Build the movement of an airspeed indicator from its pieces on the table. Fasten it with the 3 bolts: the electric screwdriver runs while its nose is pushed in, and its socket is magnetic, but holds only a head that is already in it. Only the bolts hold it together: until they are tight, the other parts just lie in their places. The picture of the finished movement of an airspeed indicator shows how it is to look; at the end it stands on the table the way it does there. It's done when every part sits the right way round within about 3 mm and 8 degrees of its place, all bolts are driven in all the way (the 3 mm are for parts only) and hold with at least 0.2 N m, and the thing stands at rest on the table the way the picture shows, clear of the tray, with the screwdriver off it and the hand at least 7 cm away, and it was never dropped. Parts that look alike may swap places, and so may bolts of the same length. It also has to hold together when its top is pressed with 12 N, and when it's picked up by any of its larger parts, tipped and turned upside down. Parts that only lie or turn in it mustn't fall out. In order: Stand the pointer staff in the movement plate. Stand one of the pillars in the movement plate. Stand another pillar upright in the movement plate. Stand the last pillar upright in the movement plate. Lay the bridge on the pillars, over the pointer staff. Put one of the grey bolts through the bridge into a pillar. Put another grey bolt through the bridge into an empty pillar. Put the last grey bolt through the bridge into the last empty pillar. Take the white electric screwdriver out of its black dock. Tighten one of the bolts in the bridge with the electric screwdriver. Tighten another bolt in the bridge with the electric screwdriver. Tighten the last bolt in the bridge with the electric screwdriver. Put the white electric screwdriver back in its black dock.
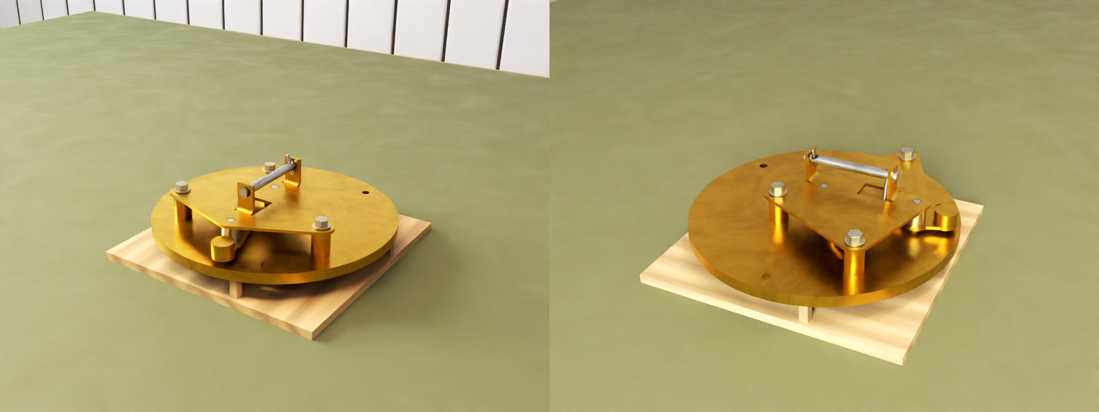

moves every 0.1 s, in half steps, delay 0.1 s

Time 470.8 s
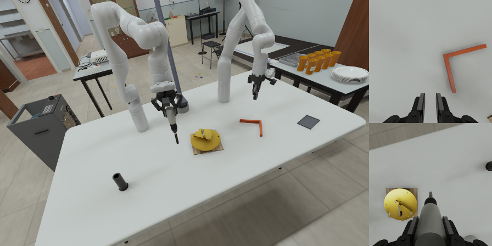C538 R466609403500600500401500488037e416514461 L590649479500600499449499414017e582515537

R401496449
R401498447
R401498449
R402496451
R402496451
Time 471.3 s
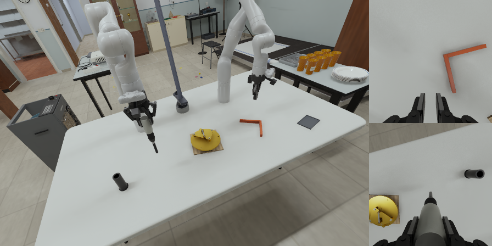C538 R441608390500600500401500488037e410513461 L590649479500600499449500414017e582515537

R403498450
R401502454
R400502452
R401502449
R405502449
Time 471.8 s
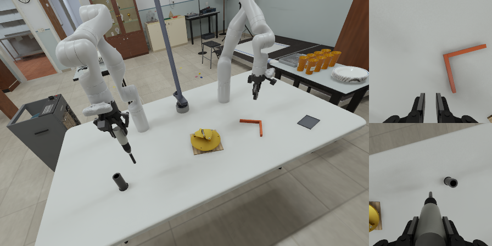C538 R415609377500600500401500488037e406514455 L590649479500600499449500414017e582515537

R412504452
R426512460
R447524473
R468534484
R484546493499500503500
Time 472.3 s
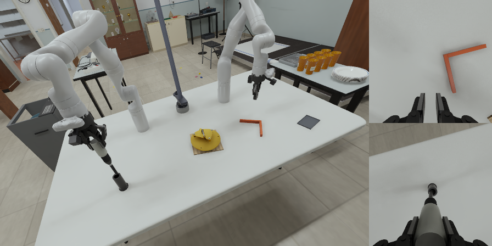C538 R397613367500600500401500488037e403518444 L590649479500600499449500414017e582515537

R495552499
R498554501
R498550501500500500500
R499548503
R499540503
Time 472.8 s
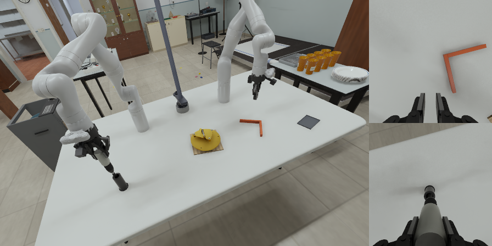C538 R395627366499600500401499488037e403519440 L590649479500600499449500414017e582515537

R499526503
R500512500
R501504502
hold
hold
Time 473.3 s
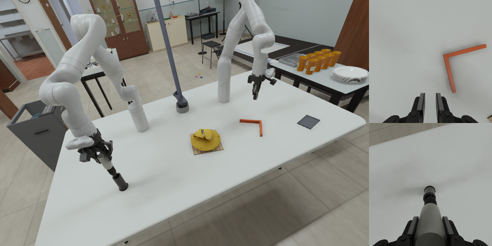C538 R395632367499600500401499488037e403520438 L590649479500600499449500414017e582515537

hold
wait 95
R502500499
R502504499
R503506501
R503506501
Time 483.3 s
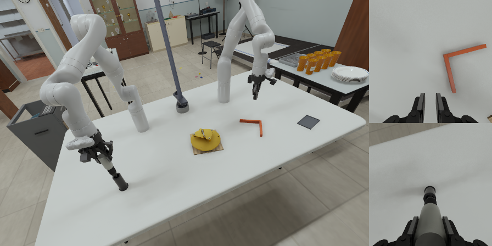C538 R395633367499600500401499488037e404520438 L590649479500600499449500414017e582515537

R502506499
R500508500
R501508502
R500506500
R500508500
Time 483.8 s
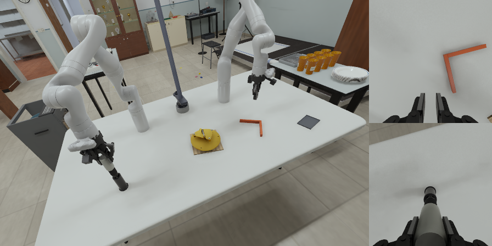C538 R396635367499600500401499488037e404521437 L590649479500600499449500414017e582515537

R499508498
R500508500
R500506500
R501508502
R500506500
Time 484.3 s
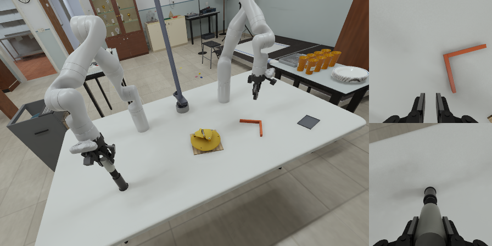C538 R396638367499600500401499488037e404521436 L590649479500600499449500414017e582515537

R500504500
R499502498500500500500
hold
R500498500
hold
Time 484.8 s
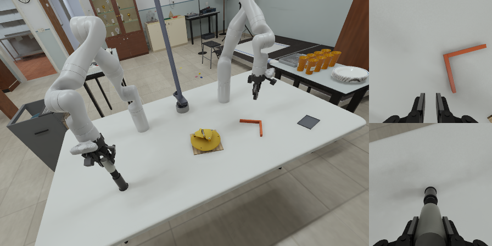C538 R396638367500600501401500488037e404521435 L590649479500600499449500414017e582515537

hold
hold
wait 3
R499500498500500500524
hold
hold
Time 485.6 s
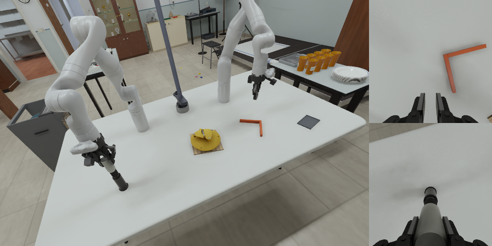C538 R396638367500600500401500488042e404521435 L590649479500600499449500414017e582515537

R501502502
R501500502
R501496502
R500486500
R500476500
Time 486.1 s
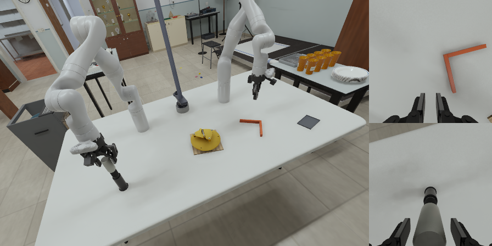C538 R396638367500600500401500488061e404521435 L590649479500600499449500414017e582515537

R501468502
R502464503
R502460503
R500452500
R499450498
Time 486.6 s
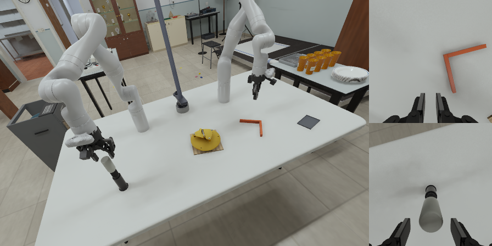C538 R396629367500600500401500488061e404519439 L590649479500600499449500414017e582515537

R497454499
R498464501
R498472501
R498484501
hold
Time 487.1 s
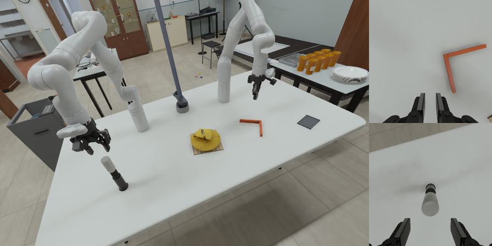C538 R396619367500600500401500488061e403518443 L590649479500600499449500414017e582515537

hold
hold
hold
hold
hold
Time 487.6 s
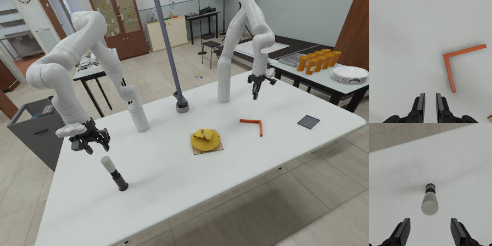C538 R395618367500600500401500488061e403518443 L590649479500600499449500414017e582515537

hold
hold
hold
hold
hold
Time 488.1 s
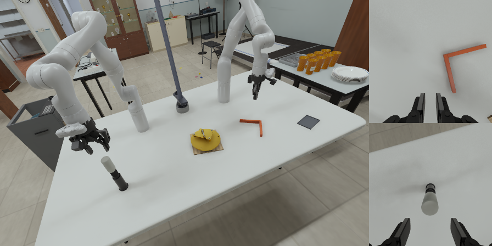C538 R395618367500600500401500488061e403518443 L590649479500600499449500414017e582515537

done
